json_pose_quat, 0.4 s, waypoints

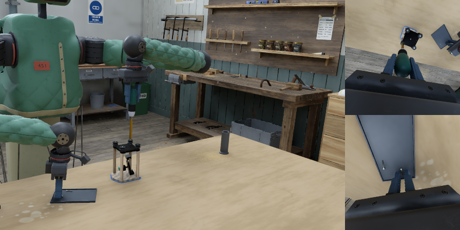R 631 -168 781, -3 -7 -100, 90 -44 0, 12. L 573 161 1069, -1 -1 -100, 3 -100 1, 34. Camera 1699 -584 1344, -74 63 -24, 64 77 5
{"right": {"position": [0.631, -0.168, 0.781], "rotation": [0.020, 0.847, 0.531, -0.029], "gripper": 0.012}, "left": {"position": [0.573, 0.161, 1.069], "rotation": [0.007, 1.000, 0.014, -0.007], "gripper": 0.034}}

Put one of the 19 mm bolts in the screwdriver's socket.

{"right": {"position": [0.631, -0.168, 0.774]}, "left": {"position": [0.573, 0.161, 1.070], "gripper": 0.024}}
